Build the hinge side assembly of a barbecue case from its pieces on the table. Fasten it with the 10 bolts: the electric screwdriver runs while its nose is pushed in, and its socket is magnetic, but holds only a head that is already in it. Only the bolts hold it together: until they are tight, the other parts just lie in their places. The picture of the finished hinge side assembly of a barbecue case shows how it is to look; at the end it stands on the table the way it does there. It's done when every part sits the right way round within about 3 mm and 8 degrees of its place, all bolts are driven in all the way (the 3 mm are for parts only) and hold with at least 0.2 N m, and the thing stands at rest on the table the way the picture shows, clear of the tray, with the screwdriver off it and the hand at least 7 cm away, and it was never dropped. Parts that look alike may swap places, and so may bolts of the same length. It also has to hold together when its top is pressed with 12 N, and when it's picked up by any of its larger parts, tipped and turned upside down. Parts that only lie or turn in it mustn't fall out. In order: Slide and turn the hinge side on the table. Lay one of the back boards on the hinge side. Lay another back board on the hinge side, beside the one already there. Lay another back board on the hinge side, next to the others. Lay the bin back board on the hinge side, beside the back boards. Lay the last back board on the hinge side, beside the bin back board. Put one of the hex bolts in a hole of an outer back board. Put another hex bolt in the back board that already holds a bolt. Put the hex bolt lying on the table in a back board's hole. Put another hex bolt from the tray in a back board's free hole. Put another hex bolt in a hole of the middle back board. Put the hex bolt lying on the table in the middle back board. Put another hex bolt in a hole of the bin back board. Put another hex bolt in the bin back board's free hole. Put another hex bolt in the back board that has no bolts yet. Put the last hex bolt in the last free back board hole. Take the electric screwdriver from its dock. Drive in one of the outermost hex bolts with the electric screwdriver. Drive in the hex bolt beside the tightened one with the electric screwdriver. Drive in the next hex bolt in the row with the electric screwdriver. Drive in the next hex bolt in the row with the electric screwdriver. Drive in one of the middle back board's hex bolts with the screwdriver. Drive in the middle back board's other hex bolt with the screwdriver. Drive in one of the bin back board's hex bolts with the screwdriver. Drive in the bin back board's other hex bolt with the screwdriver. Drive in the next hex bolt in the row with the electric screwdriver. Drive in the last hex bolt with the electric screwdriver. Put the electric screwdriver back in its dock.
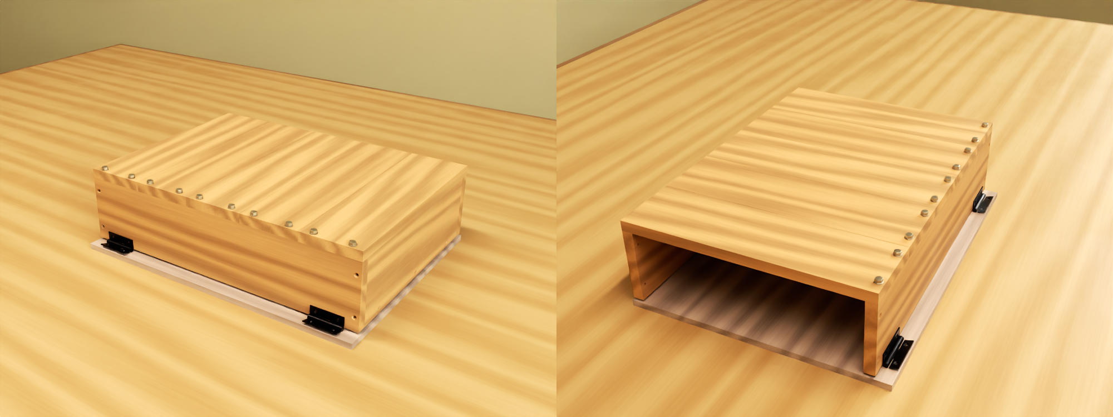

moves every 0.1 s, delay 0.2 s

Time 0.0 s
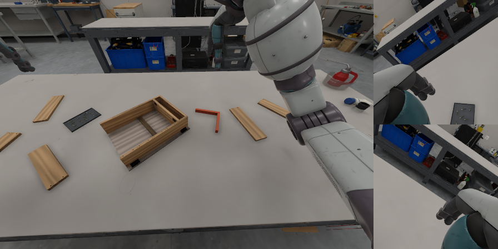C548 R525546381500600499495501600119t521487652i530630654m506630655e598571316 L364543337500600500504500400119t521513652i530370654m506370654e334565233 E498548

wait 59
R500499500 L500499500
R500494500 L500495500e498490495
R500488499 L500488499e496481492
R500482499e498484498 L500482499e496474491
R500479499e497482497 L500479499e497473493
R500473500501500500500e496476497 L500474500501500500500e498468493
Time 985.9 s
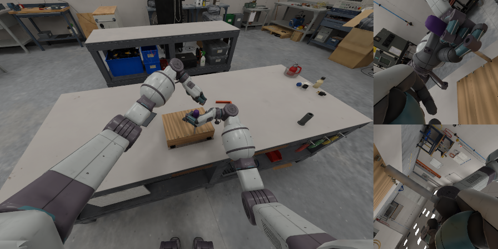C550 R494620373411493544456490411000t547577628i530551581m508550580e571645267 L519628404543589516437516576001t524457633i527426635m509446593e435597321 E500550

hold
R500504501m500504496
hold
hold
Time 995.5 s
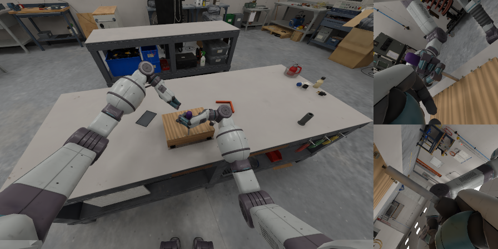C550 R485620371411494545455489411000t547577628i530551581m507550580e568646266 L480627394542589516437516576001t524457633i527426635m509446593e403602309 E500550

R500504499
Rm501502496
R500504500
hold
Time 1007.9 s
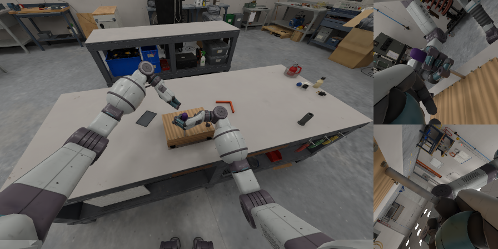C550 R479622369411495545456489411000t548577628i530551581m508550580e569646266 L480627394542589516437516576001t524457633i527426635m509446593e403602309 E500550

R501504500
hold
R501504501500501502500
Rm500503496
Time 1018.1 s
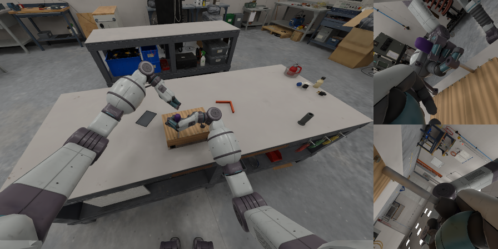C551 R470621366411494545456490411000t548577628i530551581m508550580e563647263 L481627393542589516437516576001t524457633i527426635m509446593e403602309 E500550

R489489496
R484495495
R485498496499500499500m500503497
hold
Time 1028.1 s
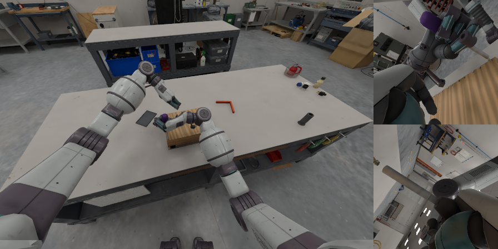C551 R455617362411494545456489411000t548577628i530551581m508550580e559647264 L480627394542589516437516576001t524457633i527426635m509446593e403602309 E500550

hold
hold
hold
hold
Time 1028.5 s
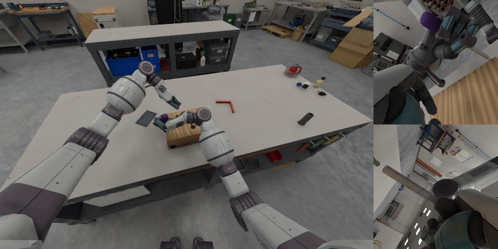C551 R455617362411494545456489411000t548577628i530551581m508550580e559647264 L480627394542589516437516576001t524457633i527426635m509446593e403602309 E500550

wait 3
R500500500
hold
R501502500
R501504500
R501505500
R500505500
R500505500
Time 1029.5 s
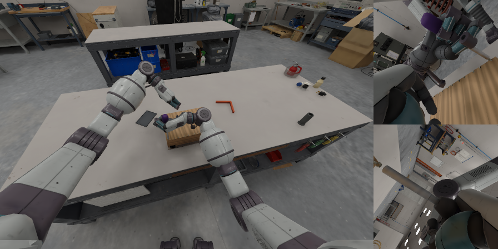C551 R456618362411494545456489411000t548577628i530551581m508550580e559648264 L480627394542589516437516576001t524457633i527426635m509446593e403602309 E500550

R500506500
R500506500
hold
R499503501
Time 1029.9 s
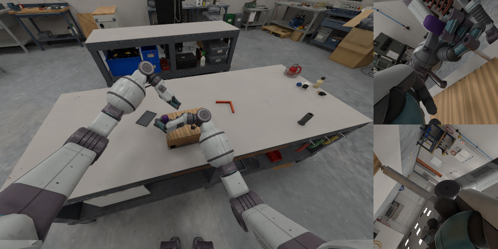C550 R455620362411494545456489411000t548577628i530551581m507550580e559648264 L480628394542589516437516576001t524457633i527426635m509446593e403602309 E500550

R499503501
R499504500
hold
hold
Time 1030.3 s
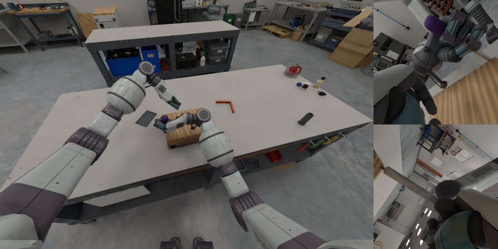C550 R455620362411495545456489411000t548577628i530551581m507550580e559648264 L480628394542589516437516576001t524457633i527426635m509446593e403602309 E500550

R500504500
hold
R500504500
hold
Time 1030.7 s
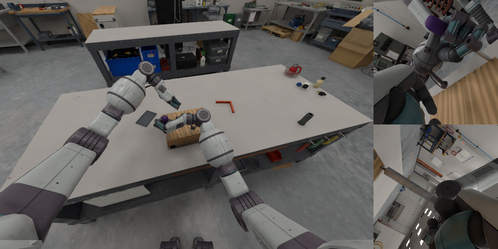C550 R455620362411495545456489411000t548577628i530551581m507550580e559648264 L480628394542589516437516576001t524457633i527426635m509446593e403602309 E500550

R500504500m501503496
hold
R500504500
R501504500
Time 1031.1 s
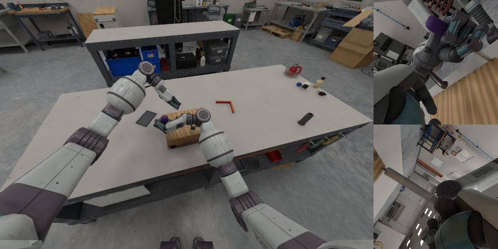C550 R455621362411495545456489411000t548577628i530551581m508550580e559648264 L480628394542589516437516576001t524457633i527426635m509446593e403602309 E500550

R501505500
hold
Rm500503496
hold
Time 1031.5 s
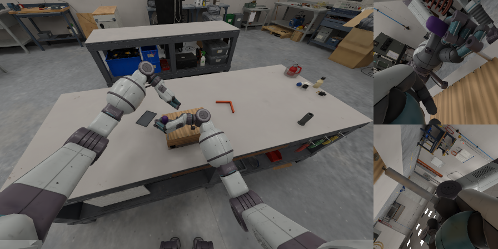C550 R455621362411496545456489411000t548577628i530551581m508550580e559648264 L480628394542589516437516576001t524457633i527426635m509446593e403602309 E500550

hold
R500504500
R500505500
hold
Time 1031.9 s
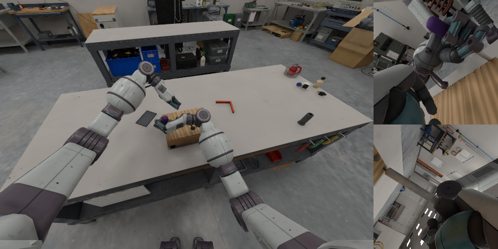C550 R455621362411496545456489411000t548577628i530551581m508550580e559648264 L480628394542589516437516576001t524457633i527426635m509446593e403602309 E500550

hold
Rm500503496
hold
hold
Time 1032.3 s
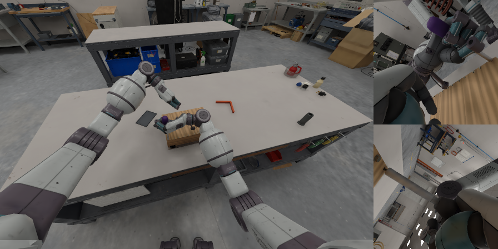C550 R455621363411496545455489411000t548577628i530551581m508550580e559648264 L480627394542589516437516576001t524457633i527426635m509446593e403602309 E500550

R501505500
hold
hold
hold
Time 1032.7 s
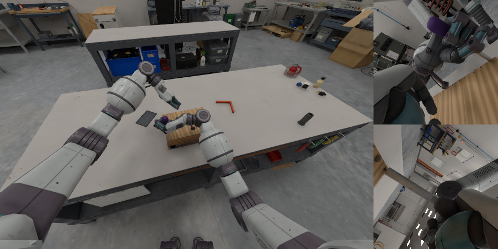C550 R455622363411496545455489411000t548577628i530551581m508550580e559648264 L480627394542589516437516576001t524457633i527426635m509446593e403602309 E500550

hold
hold
hold
R500505500m499503496
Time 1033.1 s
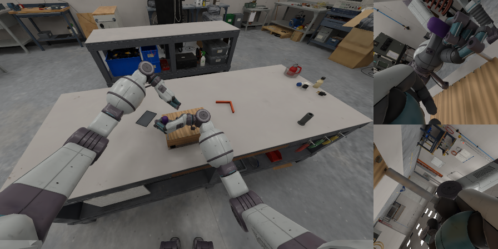C550 R455622363411496545455489411000t548577628i530551581m508550580e559648264 L480627394542589516437516576001t524457633i527426635m509446593e403602309 E500550

hold
hold
hold
hold
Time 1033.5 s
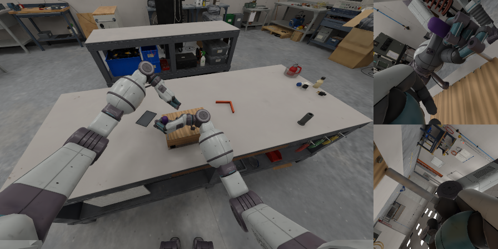C550 R455622363411496545455489411000t548577628i530551581m507550580e559648264 L480627394542589516437516576001t524457633i527426635m509446593e403602309 E500550

Rm501503496
R501505500
hold
hold
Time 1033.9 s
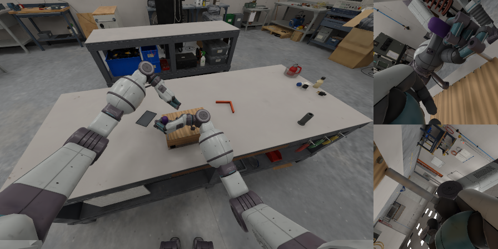C550 R455622363411496545455489411000t548577628i530551581m507550580e559648264 L480627394542589516437516576001t524457633i527426635m509446593e403602309 E500550

hold
Ri501507492
hold
hold
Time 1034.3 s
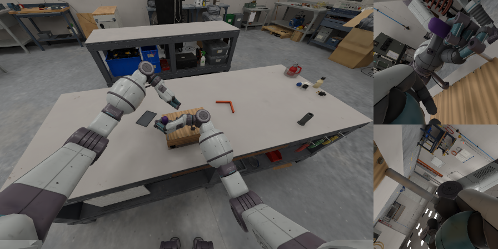C550 R455622363411496545455489411000t548577628i530551581m508550580e559648264 L480627394542589516437516576001t524457633i527426635m509446593e403602309 E500550

hold
hold
R500505500
hold
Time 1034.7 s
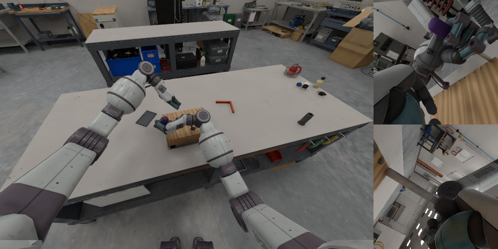C550 R455622363411496545455489411000t548577628i530551581m508550580e559648264 L480627394542589516437516576001t524457633i527426635m509446593e403602309 E500550

hold
hold
Rm500503495
Re466507486
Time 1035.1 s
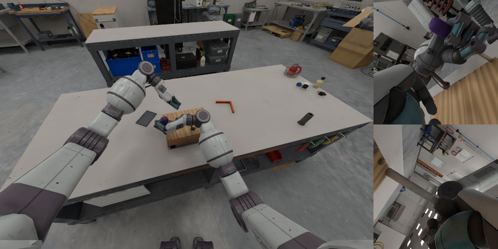C550 R455622362411496545456489411000t548577628i530551581m508550581e559648264 L480627394542589516437516576001t524457633i527426635m509446593e403602309 E500550

R501504500
hold
R501502501e506500500
R502501500i502507492e511499501
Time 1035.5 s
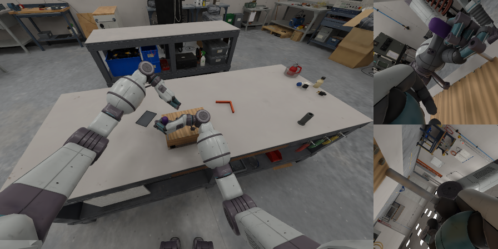C550 R455622362411496545456489411000t548577628i530551581m507550580e551649262 L481627394542589516437516576001t524457633i527426635m509446593e403602309 E500550

R503499500e513499501
R502498499e512499502
R502495499e513499503
R501492499e513497504
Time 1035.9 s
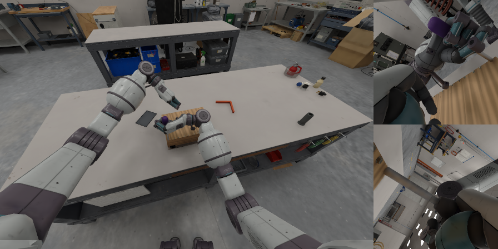C551 R455621362411495545455489411000t548577628i530551581m508550580e556648263 L480627394542589516437516576001t524457633i527426635m509446593e403602309 E500550

R501486499e513496506
R501487499
Ri501507492e506498503
hold
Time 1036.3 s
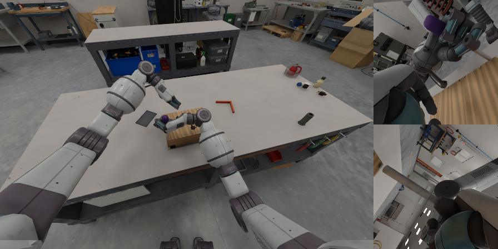C551 R455617362411494545456490411000t548577628i530551581m508550580e560647265 L480627394542589516437516576001t524457633i527426635m509446593e403602309 E500550

hold
hold
hold
hold
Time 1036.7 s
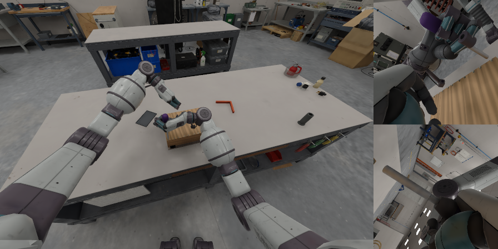C551 R456617362411494545456489411000t548577628i530551581m508550580e561647265 L480628394542589516437516576001t524457633i527426635m509446593e403602309 E500550

Ri500507492
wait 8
Ri501507491
hold
hold
Ri502507492
hold
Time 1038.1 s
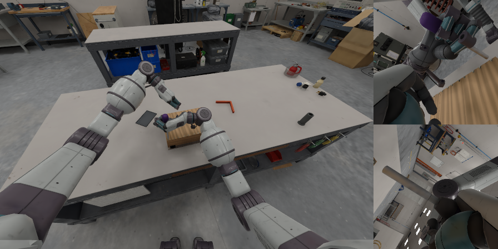C551 R456617362411494545456489411000t547577628i530551581m508550580e561647265 L480628394542589516437516576001t524457633i527426635m509446593e403602309 E500550

hold
hold
Rm500504496
hold
Ri501507492
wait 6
Ri500507492
hold
hold
hold
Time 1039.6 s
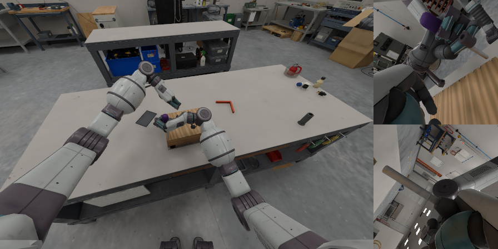C551 R456617362411494545456489411000t547577628i529551581m508550580e561647265 L480628394542589516437516576001t524457633i527426635m509446593e403602309 E500550

hold
hold
Ri501507492
hold
hold
hold
hold
hold
hold
Ri502507492
Rm500504495
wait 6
Ri501507492
hold
hold
hold
hold
Ri500508492
hold
hold
hold
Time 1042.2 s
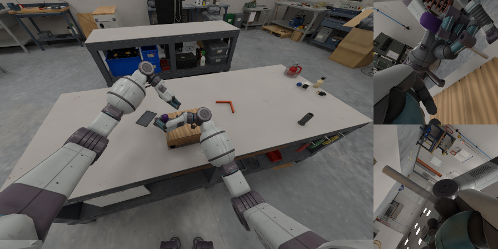C551 R456617362411494545456489411000t548577628i530551581m508550580e561647265 L480628394542589516437516576001t524457633i527426635m509446593e403602309 E500550

hold
hold
hold
Ri502507492
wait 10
Ri501507492
hold
hold
hold
Rm500504496
hold
hold
hold
Ri500507492
hold
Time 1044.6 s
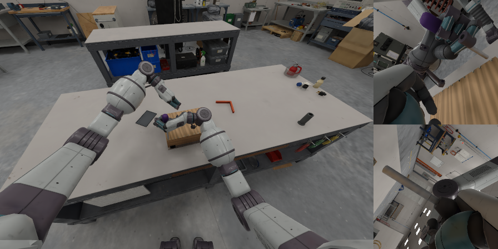C551 R456617362411494545456489411000t548577628i530551581m508550580e561647265 L480628394542589516437516576001t524457633i527426635m509446593e403602309 E500550

R500497500
R500493500
R500489500i501507492e504498505
R500487500e509496507
R500489500e510496507
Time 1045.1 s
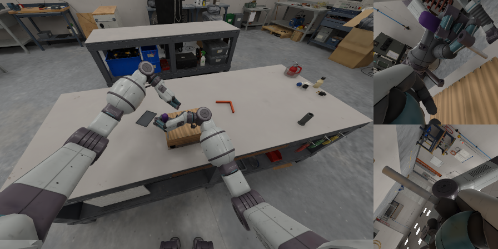C551 R456615362411494545456489411000t547577628i529551581m508550580e562647266 L480628394542589516437516576001t524457633i527426635m509446593e403602309 E500550

R500493500
hold
Rm500503495
hold
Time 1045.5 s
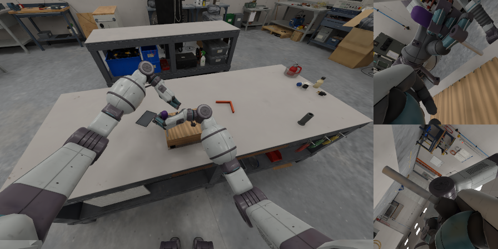C551 R455612362411494545456489411000t547577628i529551581m508550580e564646267 L480628394542589516437516576001t524457633i527426635m509446593e403602309 E500550

Ri502507492
hold
B500499500
B501497500
B502495500
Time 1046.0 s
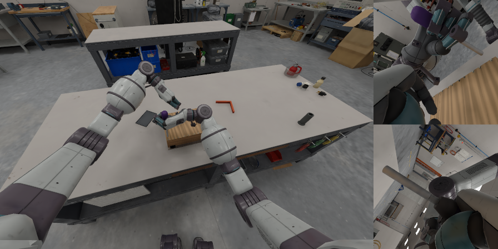C551 R456612362411494545456489411000t548577628i530551581m508550580e564646267 L480627394542589516437516576001t524457633i527426635m509446593e403602309 E500550

B503492500
B504490500
Ri501507492 B504487500
B505485500
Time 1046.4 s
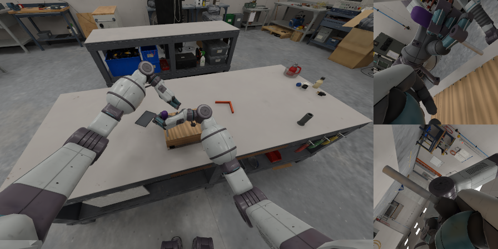C551 R456612362411494545456489411000t548577628i530551581m508550580e565646268 L481627394542589516437516576001t524457633i527426635m509446593e404602309 E500550

Rm500504496 B506483500
B507481500
B507479500
B508477500
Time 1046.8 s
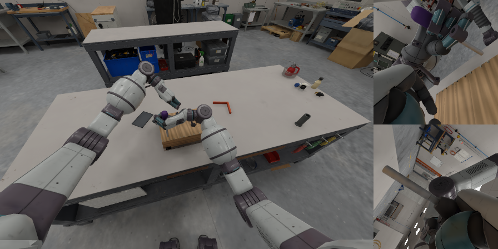C550 R456612362411494545456489411000t548577628i530551581m508550580e565646268 L481627394542589516437516576001t524457633i527426635m509446593e404602309 E500550

B509476500
Ri500507492 B509474500
B510472500
B510469499
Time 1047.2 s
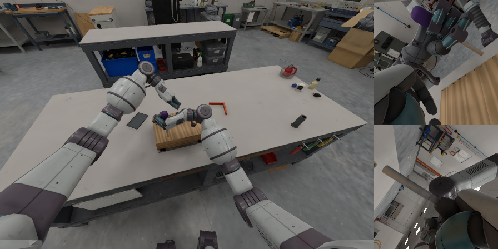C550 R456612362411494545456489411000t548577628i530551581m508550580e565646268 L480627394542589516437516576001t524457633i527426635m509446593e404602309 E500550

B511468499
B512466500
Ri501507492 B513465500
B513464500
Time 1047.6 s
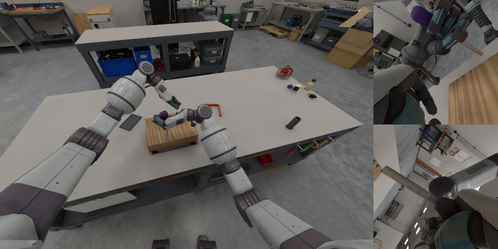C551 R456612362411494545456489411000t547577628i529551581m508550580e566646268 L480627394542589516437516576001t524457633i527426635m509446593e405602310 E500550

B513463500
B513461500
B513460500
B514460500
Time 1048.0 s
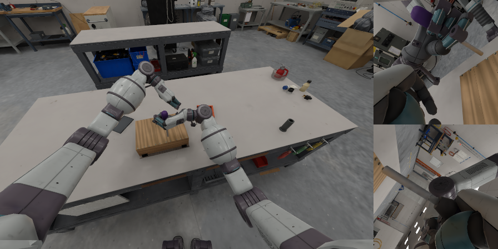C551 R456612362411494545456489411000t547577628i529551581m508550580e566646268 L481628394542589516437516576001t524457633i527426635m509446593e405602309 E500550

Ri502507492 B515459500
B515458499
B515457499
Rm500504495 B515457500
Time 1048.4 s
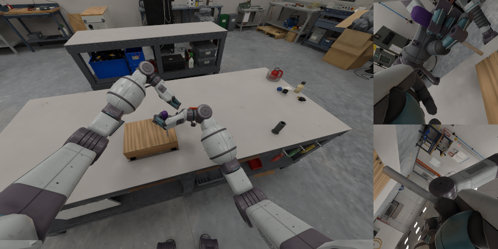C550 R456612362411494545456489411000t547577628i530551581m508550580e566646268 L481627394542589516437516576001t524457633i527426635m509446593e405602310 E500550

B515457500
B515457500
B515457500
Ri501507492 B515457500
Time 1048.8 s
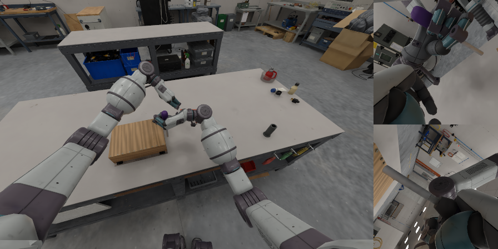C551 R456612362411494545456489411000t548577628i530551581m508550580e566646268 L480627394542589516437516576001t524457633i527426635m509446593e405602310 E500550

B515457500
B515457500
B515457500
B514458499
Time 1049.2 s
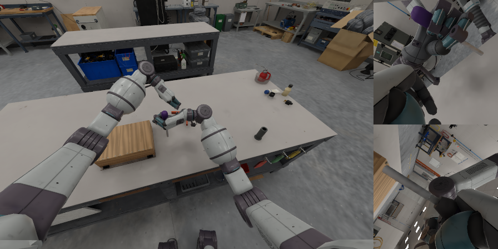C551 R456612362411494545456489411000t548577628i530551581m508550580e566646268 L480628394542589516437516576001t524457633i527426635m509446593e405602310 E500550

B514459499
B514460500
Ri500507492 B514461500
B514462500
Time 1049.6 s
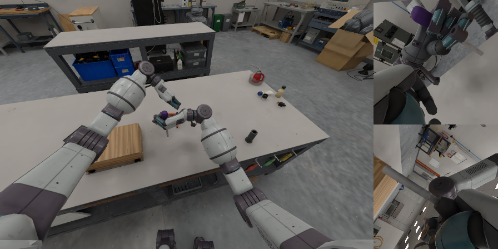C551 R456612362411494545456489411000t548577628i530551581m508550580e566646268 L480628394542589516437516576001t524457633i527426635m509446593e405602309 E500550

B513463500
B512464500
B512465500
R500499499 B512467500
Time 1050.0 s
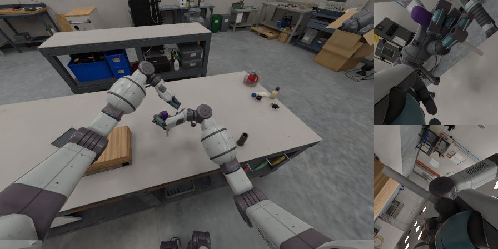C551 R456612362411494545456489411000t547577628i529551581m508550580e566646268 L480628393542589516437516576001t524457633i527426635m509446593e405602309 E500550

B511469500
Ri501507492 B510470499
B510472500
B509474500
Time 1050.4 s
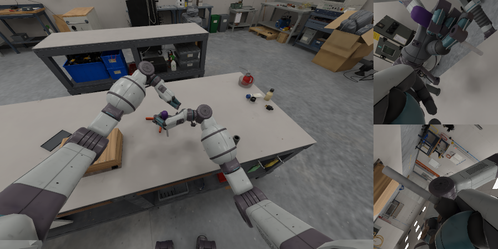C551 R456612362411494545456489411000t547577628i529551581m508550580e565646268 L480628394542589516437516576001t524457633i527426635m509446593e404602309 E500550

B508476500
Ri502507492 B508478500
B507480500
B506482500
